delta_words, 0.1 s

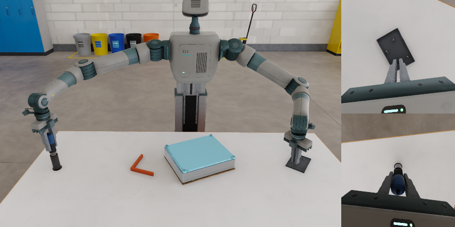R -622 753 1097, 2 100 0, 27 0 96, 37. L 665 858 1104, 18 98 11, 51 0 -86, 9. Base. Camera 896, 0 46 89, 100 1 0

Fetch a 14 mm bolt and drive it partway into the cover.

R up 1 tipaway 0 close 37 L right 1 down 7 away 2 tipaway 0 open 1 B500500500
